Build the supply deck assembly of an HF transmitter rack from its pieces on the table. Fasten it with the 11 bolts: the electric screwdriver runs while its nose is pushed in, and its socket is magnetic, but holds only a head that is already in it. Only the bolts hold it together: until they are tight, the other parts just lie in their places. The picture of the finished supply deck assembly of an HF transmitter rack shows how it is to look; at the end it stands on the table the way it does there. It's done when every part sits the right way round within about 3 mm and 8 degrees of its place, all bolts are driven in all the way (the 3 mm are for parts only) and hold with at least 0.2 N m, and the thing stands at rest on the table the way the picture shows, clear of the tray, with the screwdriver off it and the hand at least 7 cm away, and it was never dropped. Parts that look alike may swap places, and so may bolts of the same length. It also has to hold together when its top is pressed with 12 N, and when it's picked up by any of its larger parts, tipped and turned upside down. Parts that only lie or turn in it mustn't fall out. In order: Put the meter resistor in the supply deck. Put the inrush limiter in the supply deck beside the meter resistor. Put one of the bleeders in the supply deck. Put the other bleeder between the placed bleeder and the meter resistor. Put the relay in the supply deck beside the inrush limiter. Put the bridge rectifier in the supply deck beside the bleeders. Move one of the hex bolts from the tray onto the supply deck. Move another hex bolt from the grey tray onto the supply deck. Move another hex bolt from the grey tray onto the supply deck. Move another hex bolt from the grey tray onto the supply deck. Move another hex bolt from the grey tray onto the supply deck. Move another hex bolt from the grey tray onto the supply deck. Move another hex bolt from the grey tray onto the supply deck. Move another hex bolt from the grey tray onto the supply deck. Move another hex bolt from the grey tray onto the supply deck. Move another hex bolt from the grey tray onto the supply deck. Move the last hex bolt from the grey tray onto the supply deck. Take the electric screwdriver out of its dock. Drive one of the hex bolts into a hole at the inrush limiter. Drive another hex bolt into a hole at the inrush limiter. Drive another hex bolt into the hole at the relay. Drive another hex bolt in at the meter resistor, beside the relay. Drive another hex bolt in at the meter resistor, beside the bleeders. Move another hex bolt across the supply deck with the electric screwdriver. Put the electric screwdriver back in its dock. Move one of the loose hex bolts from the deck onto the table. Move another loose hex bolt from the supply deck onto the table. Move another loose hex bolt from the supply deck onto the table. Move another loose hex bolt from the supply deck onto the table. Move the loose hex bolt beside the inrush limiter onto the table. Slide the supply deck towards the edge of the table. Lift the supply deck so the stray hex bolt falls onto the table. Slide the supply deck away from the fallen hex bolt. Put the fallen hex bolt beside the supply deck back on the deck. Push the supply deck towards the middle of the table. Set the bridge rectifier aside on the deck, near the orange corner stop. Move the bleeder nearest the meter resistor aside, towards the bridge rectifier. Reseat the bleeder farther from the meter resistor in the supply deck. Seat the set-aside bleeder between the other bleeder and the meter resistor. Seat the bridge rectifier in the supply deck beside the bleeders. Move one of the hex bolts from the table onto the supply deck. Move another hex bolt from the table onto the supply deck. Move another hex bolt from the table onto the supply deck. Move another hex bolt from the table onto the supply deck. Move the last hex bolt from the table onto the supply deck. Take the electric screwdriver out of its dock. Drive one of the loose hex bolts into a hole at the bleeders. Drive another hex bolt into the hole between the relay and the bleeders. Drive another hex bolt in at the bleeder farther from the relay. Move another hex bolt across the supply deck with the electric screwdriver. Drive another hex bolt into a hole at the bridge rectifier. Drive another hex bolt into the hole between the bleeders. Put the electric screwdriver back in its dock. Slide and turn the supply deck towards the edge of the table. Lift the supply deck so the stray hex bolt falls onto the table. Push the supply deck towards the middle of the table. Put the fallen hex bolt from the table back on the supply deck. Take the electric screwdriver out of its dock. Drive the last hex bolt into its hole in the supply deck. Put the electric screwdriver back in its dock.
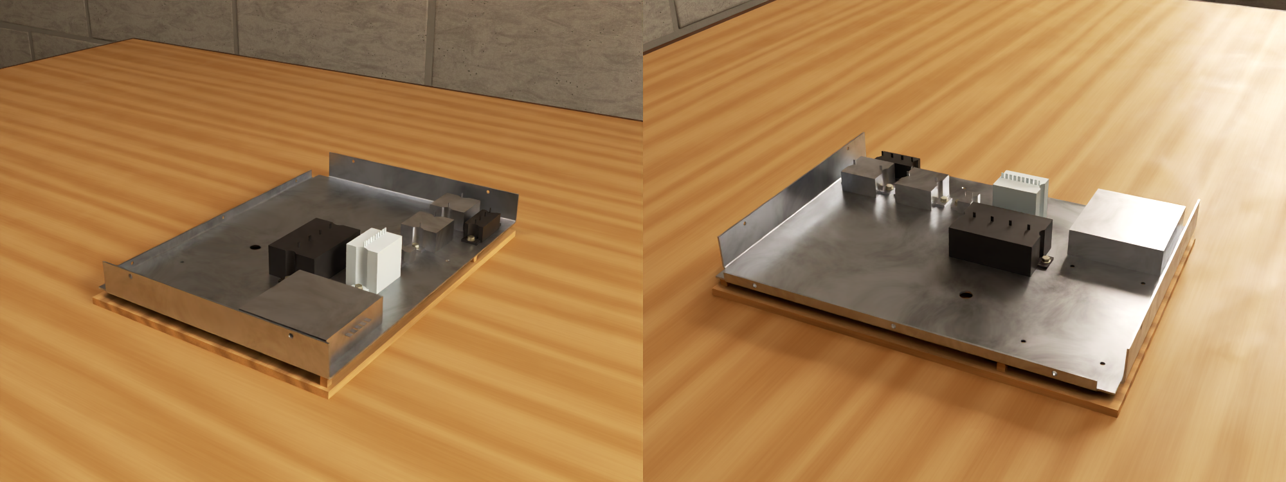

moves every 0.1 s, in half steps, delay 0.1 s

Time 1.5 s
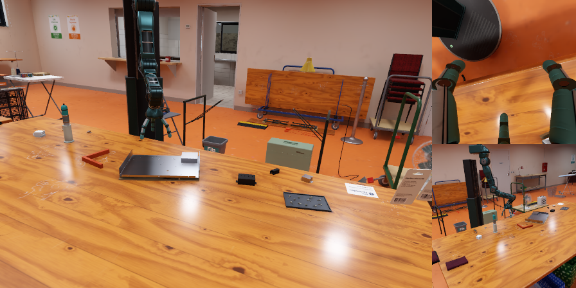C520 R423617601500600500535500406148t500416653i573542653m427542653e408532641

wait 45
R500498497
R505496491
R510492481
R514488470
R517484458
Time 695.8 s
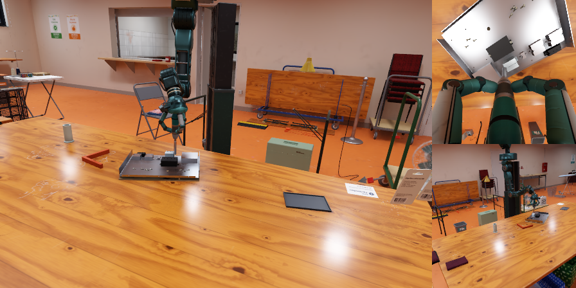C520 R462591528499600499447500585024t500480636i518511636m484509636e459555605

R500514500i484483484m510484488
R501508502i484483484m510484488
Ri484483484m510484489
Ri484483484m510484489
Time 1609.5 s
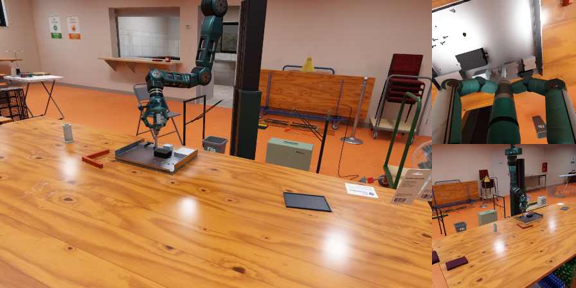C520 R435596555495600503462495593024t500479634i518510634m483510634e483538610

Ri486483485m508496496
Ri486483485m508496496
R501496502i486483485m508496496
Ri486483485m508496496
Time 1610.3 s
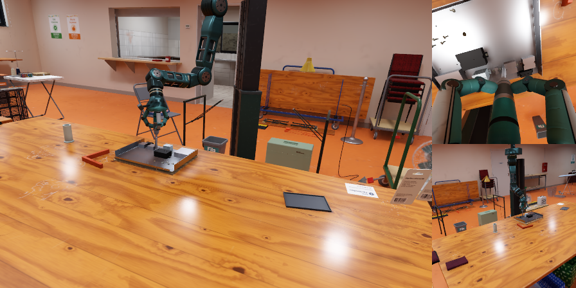C520 R435596555495600503462495593024t500479634i518510634m483510634e483538610

R501510502i486483485m508496496
R500510500i486483485m508496496
R500510500i486483485m508496496
R500510500i486483485m508496496
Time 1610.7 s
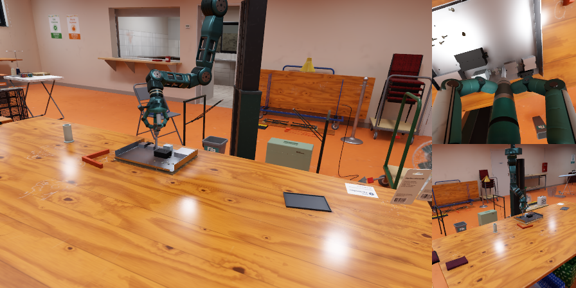C520 R435597555495600503462496593024t500479634i518510634m483510633e483538610

Ri486483485m508496496
Ri486483485
Ri486483485
Ri486483485m508496496
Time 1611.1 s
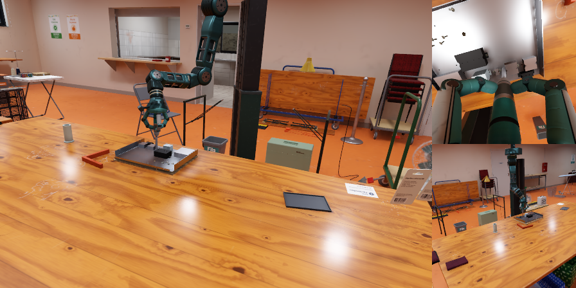C520 R435598555496600503462496593024t500479634i518510634m483510633e483538610

Ri486483485m508496496
Ri486483485m508496496
Ri486483485m508496496
R498506501i486483485m508496496
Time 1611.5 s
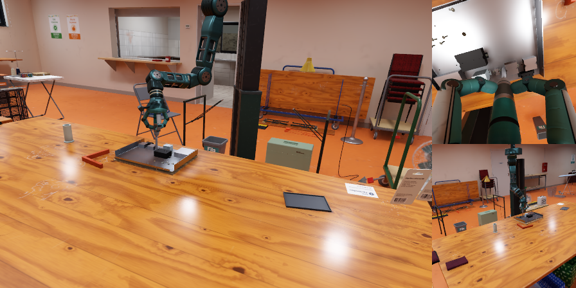C520 R435598555496600503462496593024t500479634i518510634m483510633e483538610

R498502501i486483485m508496496
R497498503i486484486m508496496
R498496501i486484485
R500498500i486484485
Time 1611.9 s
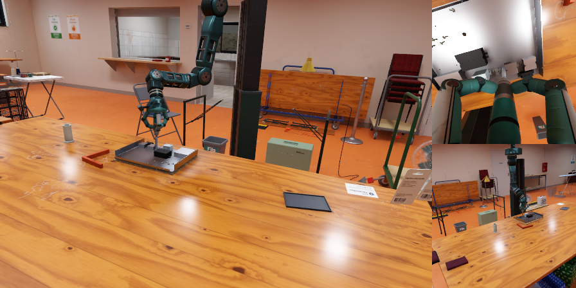C520 R435597555496600503462496593024t500479634i518510634m483510633e483538610

R500498500i486484485m508496495
Ri486484485m508496495
R500498500i486484485m508496495
Ri486484485m508496495
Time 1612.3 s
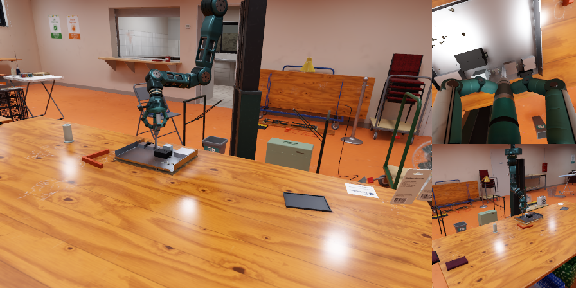C520 R435597555496600503462496593024t500479634i518510634m483510634e483538610

Ri486484485m508496495
Ri486484485m509496495
Ri486484485
R500496500i486484485
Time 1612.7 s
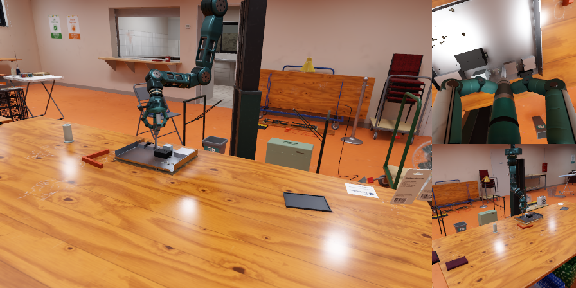C520 R435597555495600503462495593024t500479634i518510634m483510634e483538610

R498494501i486484485
R498494501i486484485
R500498500i486484485
R500504500i486484485
